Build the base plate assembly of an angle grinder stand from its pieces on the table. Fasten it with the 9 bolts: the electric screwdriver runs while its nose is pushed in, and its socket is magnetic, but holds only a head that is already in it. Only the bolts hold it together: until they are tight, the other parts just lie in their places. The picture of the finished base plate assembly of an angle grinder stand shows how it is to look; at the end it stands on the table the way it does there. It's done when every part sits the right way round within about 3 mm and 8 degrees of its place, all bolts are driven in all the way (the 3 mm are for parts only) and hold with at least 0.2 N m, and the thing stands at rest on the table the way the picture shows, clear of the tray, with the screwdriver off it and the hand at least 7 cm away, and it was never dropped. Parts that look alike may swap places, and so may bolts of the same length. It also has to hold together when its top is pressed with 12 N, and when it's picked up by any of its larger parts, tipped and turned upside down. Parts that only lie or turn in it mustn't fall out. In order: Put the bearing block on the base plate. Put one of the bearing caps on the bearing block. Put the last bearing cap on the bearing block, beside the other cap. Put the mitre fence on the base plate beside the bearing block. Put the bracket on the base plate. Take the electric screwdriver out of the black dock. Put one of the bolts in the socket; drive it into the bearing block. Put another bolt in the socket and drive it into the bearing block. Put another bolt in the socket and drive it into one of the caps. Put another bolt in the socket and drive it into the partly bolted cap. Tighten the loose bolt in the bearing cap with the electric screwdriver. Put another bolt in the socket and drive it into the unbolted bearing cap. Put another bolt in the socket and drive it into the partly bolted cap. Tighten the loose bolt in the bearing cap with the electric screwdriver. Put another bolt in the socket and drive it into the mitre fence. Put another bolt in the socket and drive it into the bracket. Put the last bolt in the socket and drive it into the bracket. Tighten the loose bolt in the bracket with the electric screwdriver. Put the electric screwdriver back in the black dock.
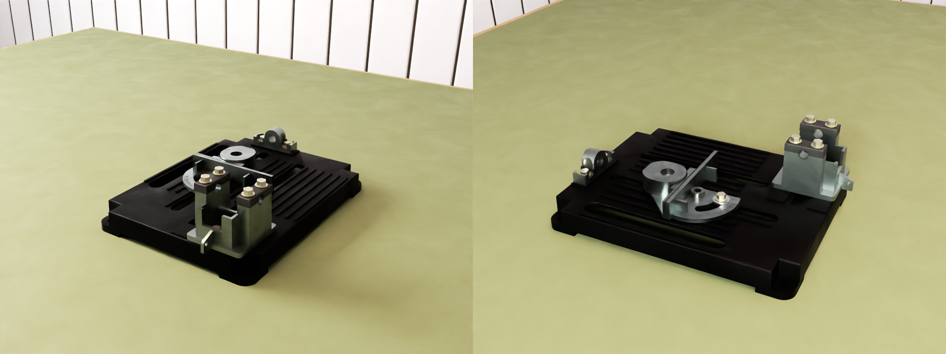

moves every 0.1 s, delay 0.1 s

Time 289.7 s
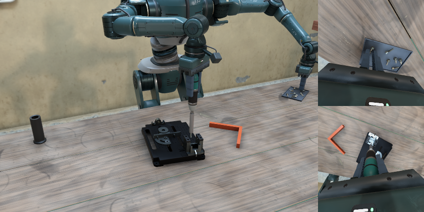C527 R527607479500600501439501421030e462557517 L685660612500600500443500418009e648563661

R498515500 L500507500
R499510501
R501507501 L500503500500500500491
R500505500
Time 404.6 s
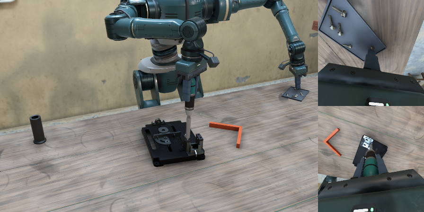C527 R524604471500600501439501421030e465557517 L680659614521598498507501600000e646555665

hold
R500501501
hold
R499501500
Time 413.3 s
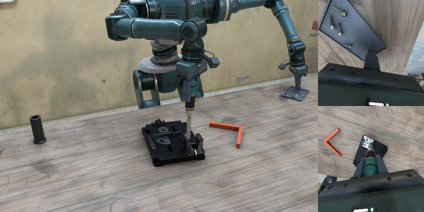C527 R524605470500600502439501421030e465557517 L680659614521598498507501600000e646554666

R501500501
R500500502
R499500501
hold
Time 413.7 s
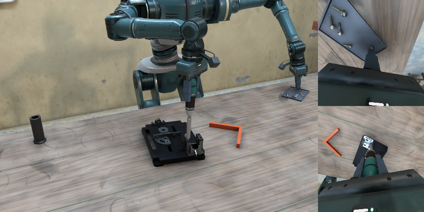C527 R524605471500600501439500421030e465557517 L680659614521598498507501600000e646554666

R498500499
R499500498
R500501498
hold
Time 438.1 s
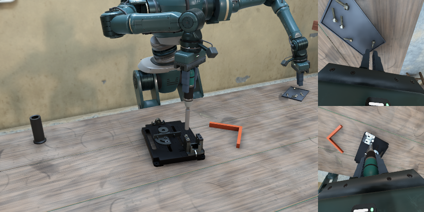C527 R523599476500600501439501421030e461555517 L682655615521598499505500600010e646552666

L494509500
L495510501
L498511501
L500509501
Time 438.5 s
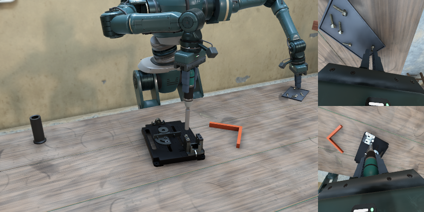C527 R523599476500600501439501421030e461555517 L680659615521598499506500600010e646554666

L500507501
hold
hold
L500501500500500500490
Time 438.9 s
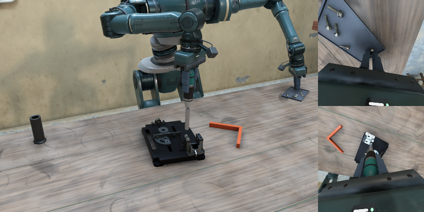C527 R523599476500600501439501421030e461555517 L680661615521598499506500600010e646555665

hold
R500499500
hold
hold
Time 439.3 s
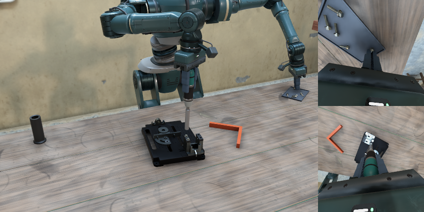C527 R523599476500600501439501421030e461555517 L680661615521598499506499600004e646555665

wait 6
L500500500
L500497500
L499494500
L498491500
L497494499
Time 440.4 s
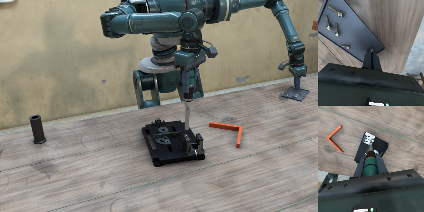C527 R523599476500600501439501421030e461555517 L679659615521598499506500600004e646553666

L497501499
L497506499
L498507500
L499505500
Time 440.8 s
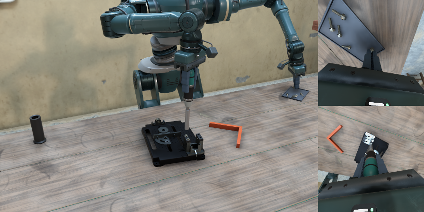C527 R523599476500600501439501421030e461555517 L678660615521598499506500600004e646554666

hold
L500501500500500500514
L500500500500500500506
hold
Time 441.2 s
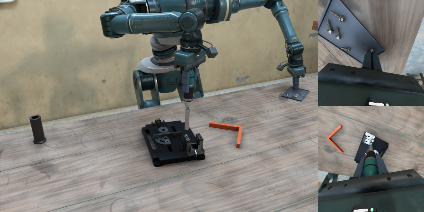C527 R523599476500600501439501421030e461555517 L678661615521598499506500600004e646555665

hold
L500500501500500503500
L500502501500500508500
L500503500500500512500
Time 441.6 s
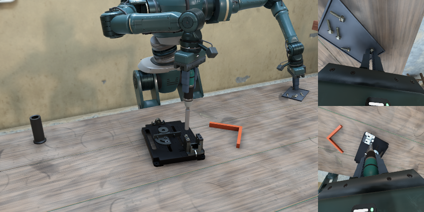C527 R523599476500600501439501421030e461555517 L678661615519598499506500600009e646555665

L499503499501500514500
L499502499500500512500
L499502499500500507500
hold
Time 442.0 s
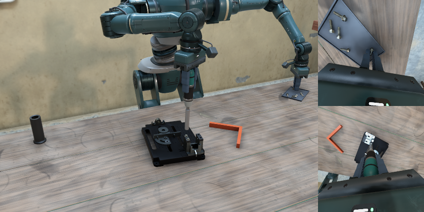C527 R523599476500600501439501421030e461555517 L678661615500600500506500600009e647559664

hold
L500501500500500499491
hold
L500501501500500500500
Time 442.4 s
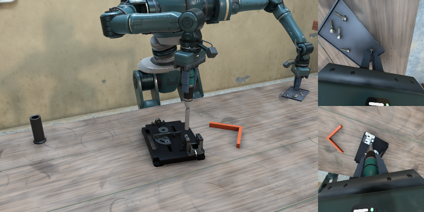C527 R523599476500600501439501421030e461555517 L678661615500600500506500600007e647559664

hold
hold
hold
hold
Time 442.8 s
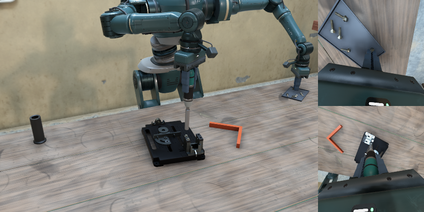C527 R523599476500600501439501421030e461555517 L678661615500600500506500600004e647559664

hold
hold
hold
hold
hold
L500501501
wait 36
R501499502 L500500500
R503498506 L500498500
R508497513 L497493498
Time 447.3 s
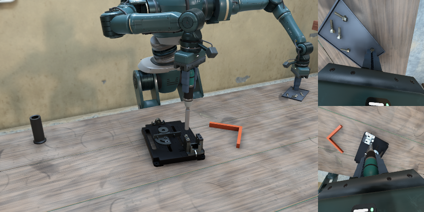C527 R523599476500600501439501421030e461555517 L678661615500600500506500600004e647559664

R515495522 L491486494499500501500
R521494530 L481482487497498504500
R525493537 L470482478495496507500
R527492540 L461483471493494511500
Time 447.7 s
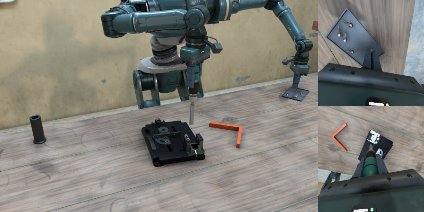C527 R530597486500600501439501421030e463555517 L672655611496600497504503600004e646555665

R527492540 L456485469491492514500
R527493540 L454487468490491516500
R527493540 L453489466490492516500
R527492539 L453490465491492516500
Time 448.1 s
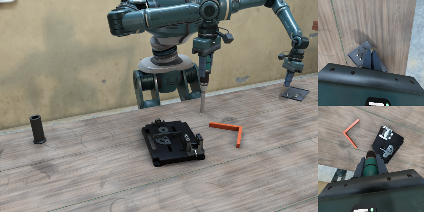C527 R542595503500600501439501421030e470553517 L654649598478596483490515598004e646554666

R527493538 L454491466492492516500
R527494538 L455492466493493515500
R528496539500500499500 L454493466493494515500
R527497538 L454493466493494515500
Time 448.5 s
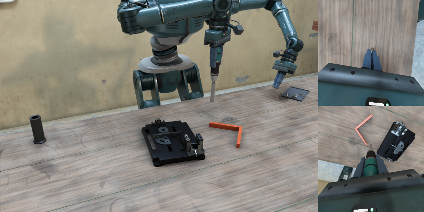C527 R553592519500600501439501421030e481551518 L634646584460586470476522595004e647560663

R522498534 L454492467494494515500
R517499528 L454492468495494515500
R511500518 L455493468495494515500
R506500510 L455495468495495515500
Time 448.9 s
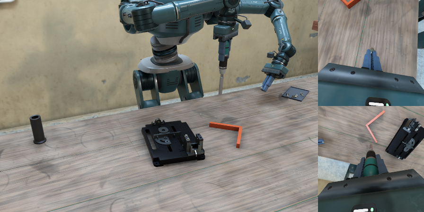C527 R562592533501600501439501421030e490551520 L615642570445573459463522590004e648570659

R502500504 L455495469495495515500
L454495469495495515500e498529482
L454494469495495516500
L454493469495496517500
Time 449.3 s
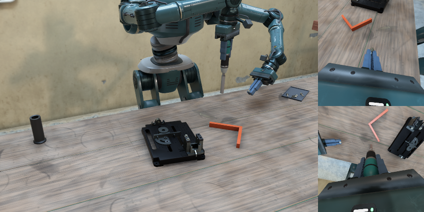C527 R563592534501600501439501421030e490551521 L596640557434556450452519586004e647583651

L455493471495496518500
L456493472495496519500
L458493472495497519500
L462493473496497517500
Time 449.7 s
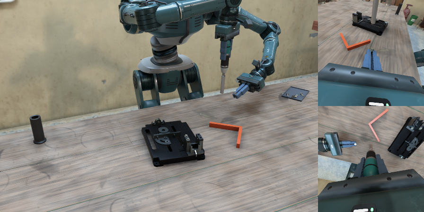C527 R563592534501600501439501421030e490551521 L580638546426536444444511582004e643595645

L468494476497498513500
L475496481498499509500
L484498487499499505500
L492499493
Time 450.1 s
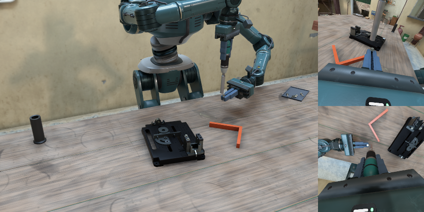C527 R563592534501600501439501421030e490551521 L566636536421518441440503580004e634609637

hold
hold
L500500500
hold
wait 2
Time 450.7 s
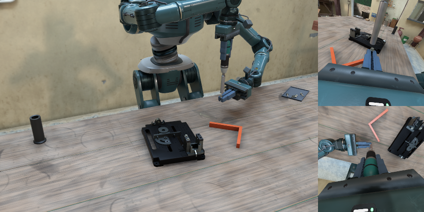C527 R563592534501600501439501421030e490551521 L563636534422517440440502580004e633611636

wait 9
R500500500
R500503501
R500506501
R499508502
R499509502
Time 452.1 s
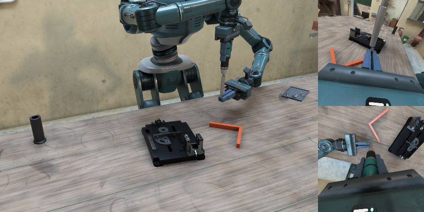C527 R563594535501600501439501421030e490552520 L563636534422517440440502580004e633610636

R499509501
R499507500
R499507500 L500497499499500501500
R499506500
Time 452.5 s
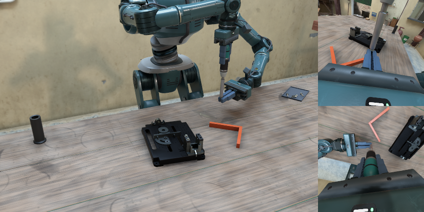C527 R563597535501600501439501421030e490553520 L564637534422518440440502580004e633610636

R500505500
R500504500
R500503500
R499502500
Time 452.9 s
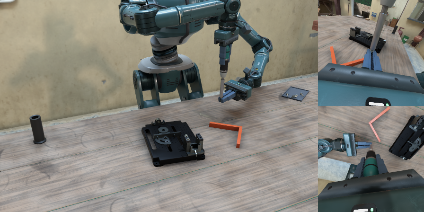C527 R563597535502600501439502421030e489554520 L563636534421517440440502580004e633611635

R499499500
R499498500
hold
hold
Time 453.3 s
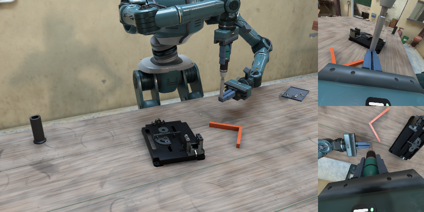C527 R563597535502600501439502421030e489553520 L563636534421517440440502580003e633611636

hold
R500500500
hold
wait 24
L500500500500500500515
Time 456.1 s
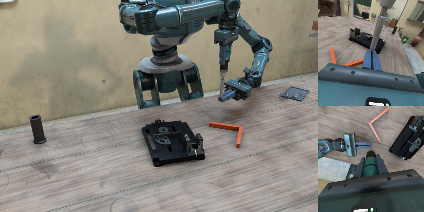C527 R563597535502600501439502421030e489553520 L563636534421517440440502580003e633611636

L500500500500500500507
hold
L500500501
hold
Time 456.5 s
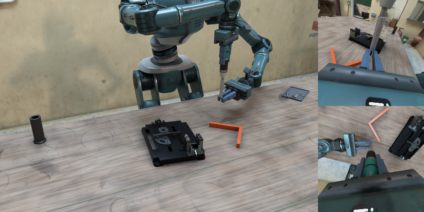C527 R563597535501600501439501421030e490553520 L563636534421517440440502580010e633611636

R499497500 L503500502
R499495500 L506499505
R497491495 L514499510502500501500
R495488489 L522500515506499502500
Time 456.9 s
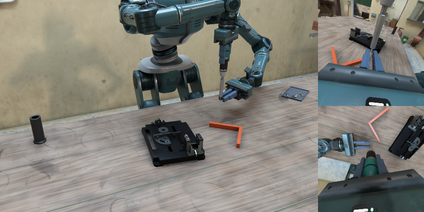C527 R562595534501600501439501421030e489552520 L566635536421517440440501580010e634610638

R489488478 L528501518513497504500
R484492469 L530501519519495506500
R480495461 L529503518524493508500
R478498457 L526504517528491509500
